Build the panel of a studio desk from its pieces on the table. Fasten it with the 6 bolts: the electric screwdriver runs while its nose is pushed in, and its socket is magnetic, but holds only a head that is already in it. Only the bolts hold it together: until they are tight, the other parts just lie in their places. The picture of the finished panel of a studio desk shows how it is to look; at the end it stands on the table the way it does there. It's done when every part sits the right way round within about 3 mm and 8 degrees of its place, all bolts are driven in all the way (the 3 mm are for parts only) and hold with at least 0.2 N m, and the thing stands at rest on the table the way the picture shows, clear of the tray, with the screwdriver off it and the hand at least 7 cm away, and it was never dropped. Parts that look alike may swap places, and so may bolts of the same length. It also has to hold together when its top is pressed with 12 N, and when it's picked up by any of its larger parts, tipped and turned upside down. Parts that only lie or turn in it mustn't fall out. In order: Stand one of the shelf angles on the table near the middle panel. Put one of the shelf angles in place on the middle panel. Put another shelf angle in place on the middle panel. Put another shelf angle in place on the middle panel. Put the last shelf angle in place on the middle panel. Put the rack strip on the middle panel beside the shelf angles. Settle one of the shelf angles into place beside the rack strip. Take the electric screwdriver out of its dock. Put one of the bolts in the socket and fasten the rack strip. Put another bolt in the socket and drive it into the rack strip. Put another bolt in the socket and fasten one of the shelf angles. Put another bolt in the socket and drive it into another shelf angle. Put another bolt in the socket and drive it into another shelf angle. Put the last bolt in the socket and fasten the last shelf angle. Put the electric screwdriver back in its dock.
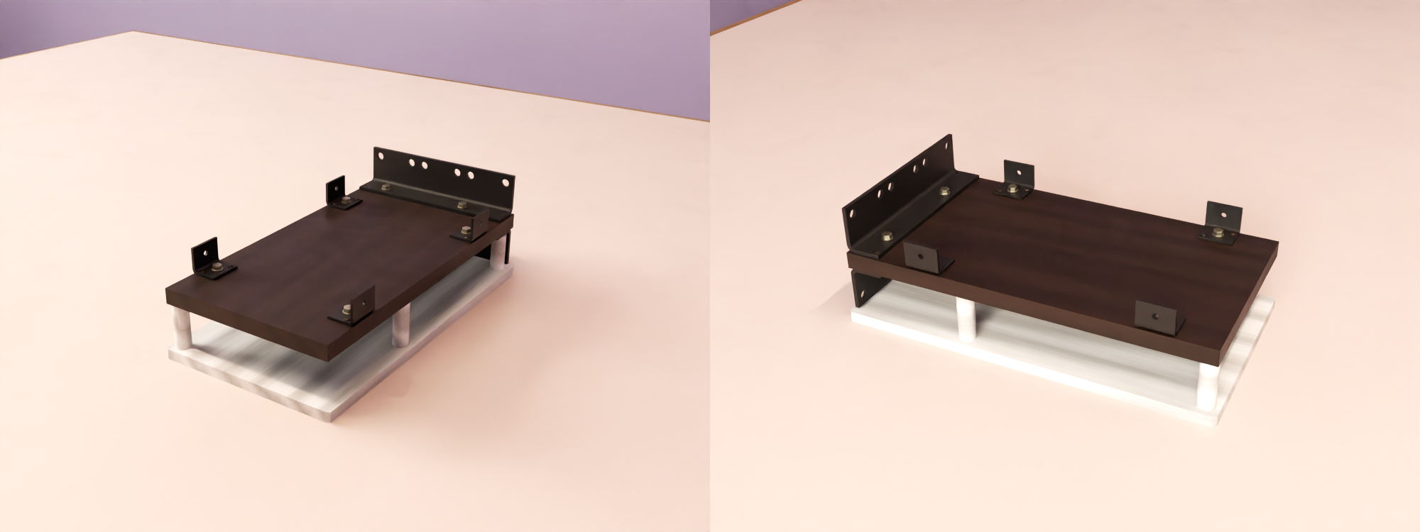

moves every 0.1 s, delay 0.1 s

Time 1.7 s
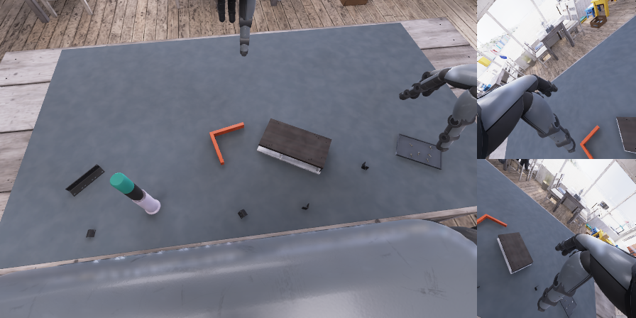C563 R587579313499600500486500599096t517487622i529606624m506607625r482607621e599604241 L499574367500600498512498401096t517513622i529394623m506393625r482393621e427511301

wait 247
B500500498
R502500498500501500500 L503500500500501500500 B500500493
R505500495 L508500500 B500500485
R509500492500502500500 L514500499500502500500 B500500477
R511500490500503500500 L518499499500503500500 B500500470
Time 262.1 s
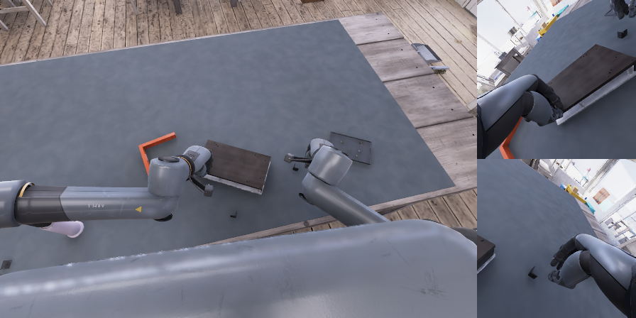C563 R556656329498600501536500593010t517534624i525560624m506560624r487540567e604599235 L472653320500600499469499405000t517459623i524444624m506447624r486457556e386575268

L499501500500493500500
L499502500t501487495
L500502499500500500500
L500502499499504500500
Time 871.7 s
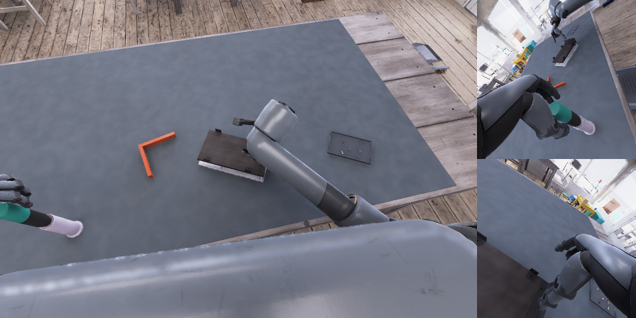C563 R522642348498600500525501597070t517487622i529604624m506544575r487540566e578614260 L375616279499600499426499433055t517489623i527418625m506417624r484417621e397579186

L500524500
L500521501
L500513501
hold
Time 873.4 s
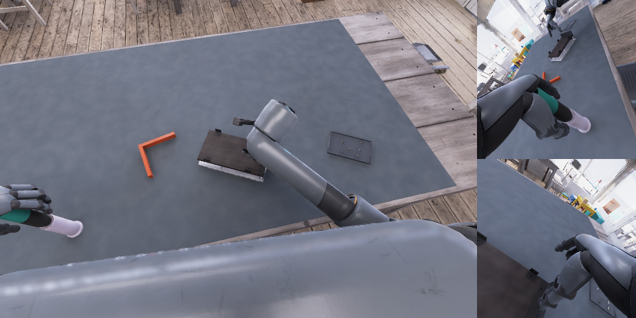C563 R522642348498600500525501597070t517487622i529604624m506544575r487540566e577614260 L375628279499600499426499433055t517489623i527418625m506417624r484417621e398582187

L500500500
hold
hold
hold
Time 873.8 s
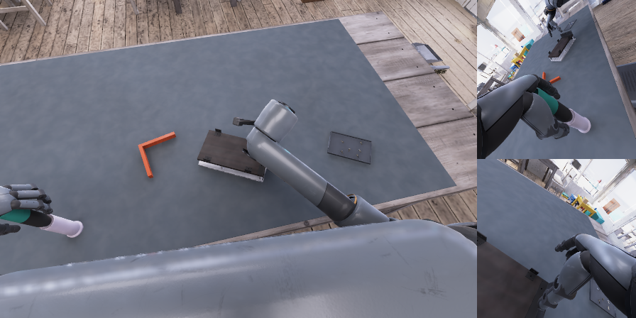C563 R522642348498600500525501597070t517487622i529604624m506544575r487540566e578614260 L375628279499600499426499433055t517489623i527418625m506417624r484417621e398582187

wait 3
Lt500494500i500505500m500505500r500505500
hold
Li500505500m500505500r500505500
Lt500496500i499506500m500505500r500505500
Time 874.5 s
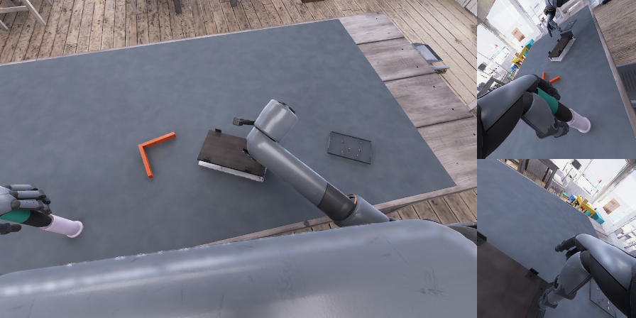C563 R522642348498600500525501597070t517487622i529604624m506544575r487540566e578614260 L375628279499600499426499433046t517484623i526422625m506421624r485421621e398582187

Lt500497500m500505500r500505500
Lt500497500i499506500m500505500r500505500
Lt500496500i499506500m500505500r500506500
Lt500496500i499506500m500505500r500505500
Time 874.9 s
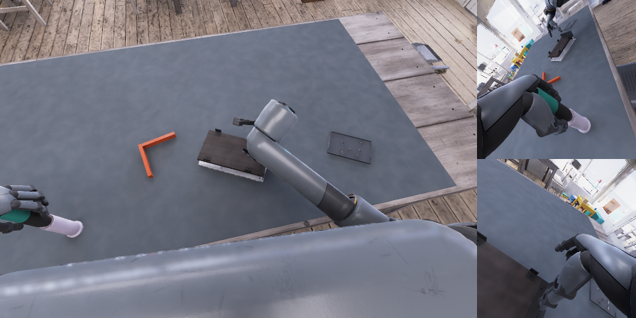C563 R522642348498600500525501597070t517487622i529604624m506544575r487540566e578614260 L375628279499600499426499433037t517481623i526428625m506427624r485427621e398582187

Lt500496500i499506500m500505500r500506500
Lt500496500i500501499m500505500r500506500
Lt500496500m500499500r501506500
Lt501488497i499510497m500503498r500506500
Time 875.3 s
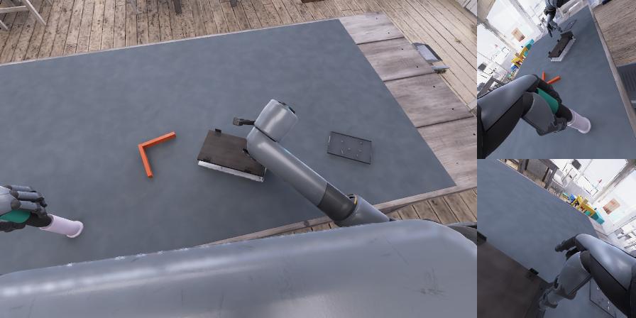C563 R522642348498600500525501597070t517487622i529604624m506544575r487540566e578614260 L375628279499600499426499433030t517477624i526431625m506431625r486434621e398582187

Lt503473492i498520495m500508497
Lt505461483i498527491m500514495
hold
Lt505461483i498527490m500514495r500501500
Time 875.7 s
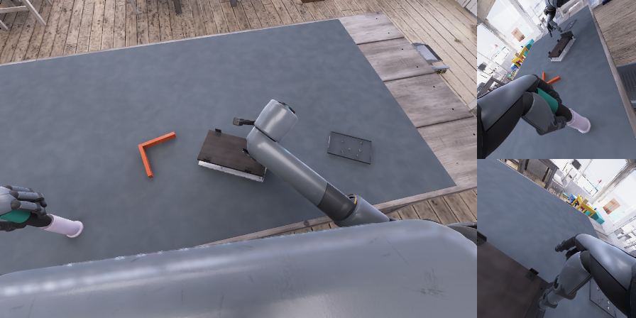C563 R522642348498600500525501597070t517487622i529604624m506544575r487540566e578614260 L375628279499600499426499433026t517475623i525433625m506432624r486439621e398582187

hold
hold
hold
hold
hold
hold
hold
hold
hold
hold
hold
hold
Lt506461483
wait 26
Lt507461483
hold
hold
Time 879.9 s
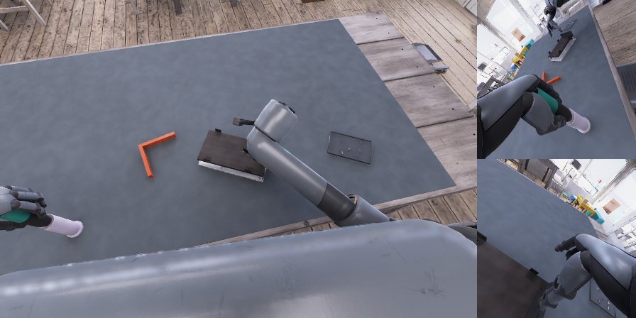C563 R522642348498600500525501597070t517487622i529604624m506544575r487540566e578614260 L375628279499600499426498433025t517474623i525433625m506432624r486440621e398582187

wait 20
Lt506461483
hold
hold
hold
hold
hold
hold
hold
hold
Lt505461483
hold
hold
hold
hold
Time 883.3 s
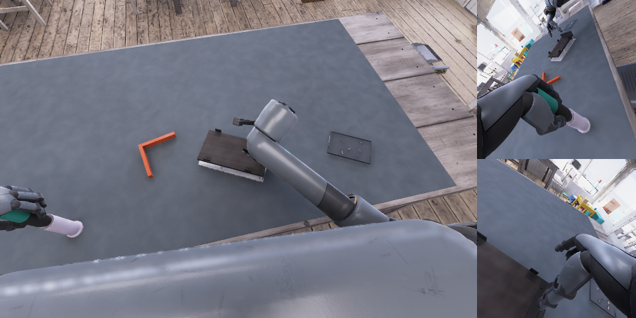C563 R522642348498600500525501597070t517487622i529604624m506544575r487540566e578614260 L375628279499600499426498433025t516474623i525433625m506432624r486440621e398582187

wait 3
R501500501t500509502i500498501 L499500500t506461483
R514499503500498500500t499515502i499493501 L499494500
R529498507500496500500t500517498i499489500 L499487500
R540498508500495500500t500513493i499489499 L500479500
R546497509500495500500t500512487i499490494 L501472500
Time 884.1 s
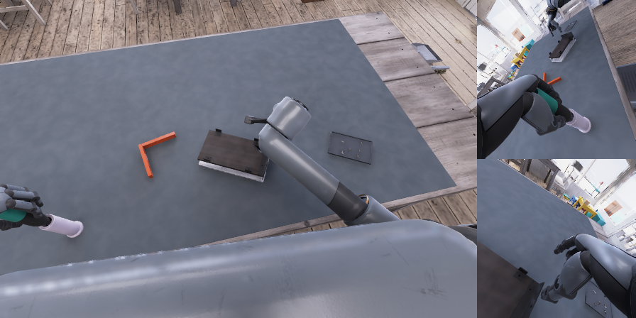C563 R533642351498600500520501598046t517506621i528592625m506544575r487540566e585611258 L375623279499600499426499433025t515474623i525433625m506432625r486440621e398581186

R548497510500495500500t500511487i499488487e530485491 L501467500
R547497511500495500500t500511491i499489485 L500464500t508461483
R546498511500494500500t500510496i499490490 L501463500
R547498511501494500500t500510499i499490496 L501463500
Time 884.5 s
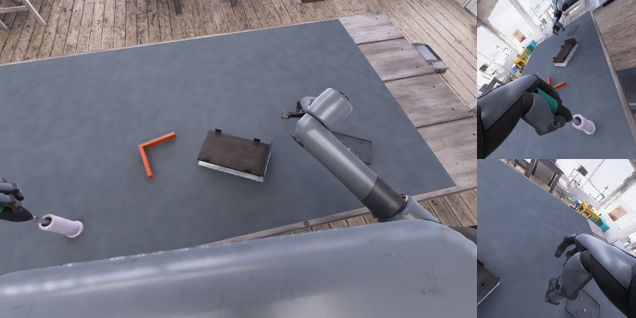C563 R554641355498600499512501599025t517519608i527577610m506544575r487540566e597605254 L375608279499600499426498433025t516474623i525433625m506432625r486440621e395578186

R547498510501494500500t500511499i499490499 L506471504498498498500
R547499508500494500500t500509500i499488500 L512482510495496496500
R547500508500493500500t500505500i499493500 L520500517492495495500
R547502507500492500500t500503500i499495500 L528516523490493493500
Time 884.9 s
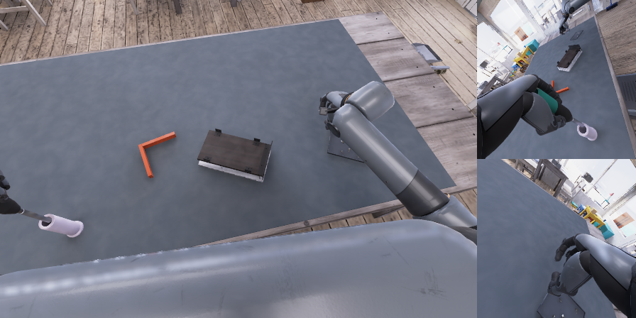C563 R574640359498600499502501600007t517530608i525564609m506544575r487540566e606597251 L380601283504600492429497430025t516474623i525433625m506432625r486440621e391575190

R546503506501492500500t500496500 L533521525490493493500e488495514
R547504505501491500500t501496499i500495498m500500499r500500499 L536519525492494495500
R548508504500490500500t501501498i499492497m500500497r500500497 L538515524493496496500
R547513502500489500500t501507497i499490496 L540510524493497497500t508461483
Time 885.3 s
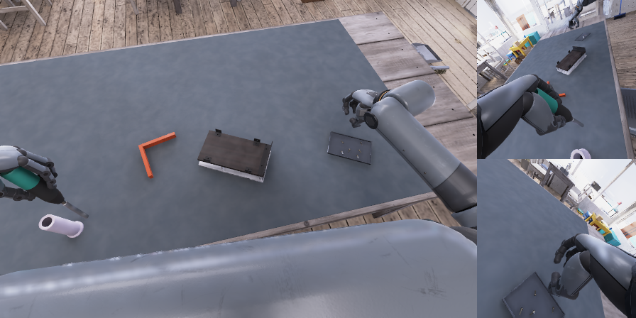C563 R595643361498600500487500599006t518528607i525558607m506544574r487540565e614588250 L396611293514597479435492424025t516474623i525433625m506432625r486440621e385574198

R544517499501487500500m500500497r500500497 L540507525494497498500
R540519496501486500500t500506499i500497499m500500497r500500497 L541505526496498498500
R528520496501490500500t499499503i501508504m500500503r500500503 L542502525497499499500
R514520498500495500500 L543500524497499500500
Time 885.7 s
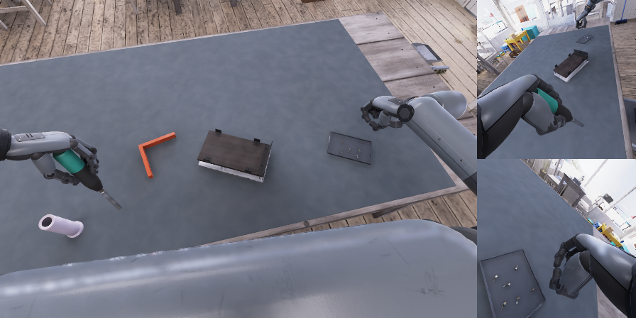C563 R611651360498600501470499595000t518535606i525553606m506544571r487540562e617582252 L413613304516594470437487424025t516474623i525433625m506432625r486440621e379573211

R505514498t499497502r500500504 L543499523497499500500
R501505499500499499500 L543497522498500501500
L545496520
R500499500500500500500 L547495519500500501500
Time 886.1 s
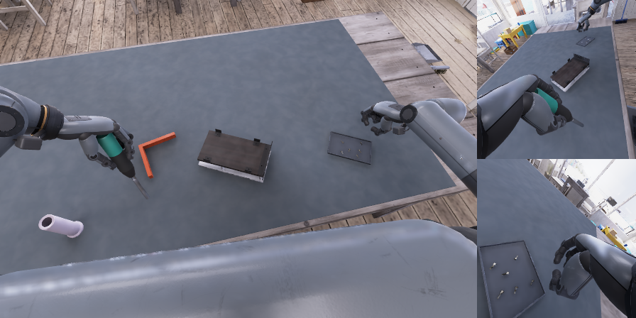C563 R613654360499600500468499595003t517533608i525560609m506544575r487540566e617583252 L432613313515593466437482424025t516474623i525434625m506432625r486440621e376573227

L547494518501500502500
L547493518502500502500
L548492516502501502500
R500500499 L548491513503501503500
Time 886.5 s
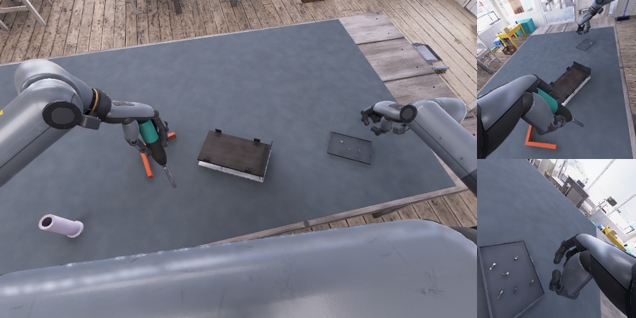C563 R613654360499600500468499595003t517532608i525560609m506544575r487540566e617583253 L453611320511593466437480425025t517474623i525434625m506432625r486440621e380578246

L548489511504500503500
L548487509504500502500
L549486506505501503500
R500500500 L549486504506501503500
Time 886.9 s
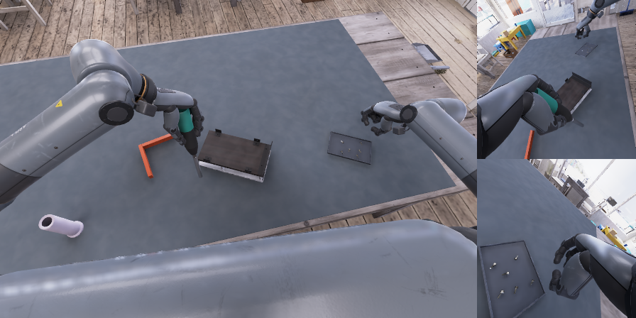C563 R613654360499600500468499595003t517532608i525560609m506544575r487540566e617583252 L474606324506596471438481424025t517474623i525434625m506432625r486440621e389582264

L548486501507500502500
L547486498507500502500
L545485493508501502500
L544485489509501502500
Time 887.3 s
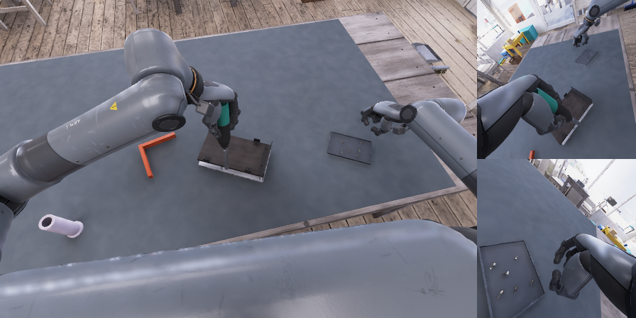C563 R613654360499600500468499595003t517532608i525560609m506544575r487540566e617583252 L494600324502598481438486423025t517474623i525434625m506432625r486440621e401584279

L544484486510500501500
L542485485510500501500
L536487487508500501500
L528491490506500501500
